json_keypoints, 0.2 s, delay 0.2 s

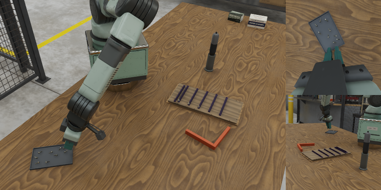R 418 -248 66, -18 -33 -93, -93 37 5, 12. Camera 1068 -148 809, -74 19 -65, 24 97 1
{"arm": {"points": [438.9, -207.4, 176.8, 432.5, -253.5, 65.1, 402.6, -241.6, 66.5]}}

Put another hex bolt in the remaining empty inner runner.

{"arm": {"points": [429.8, -259.4, 166.6, 424.1, -310.2, 56.8, 394.9, -296.8, 56.9]}}
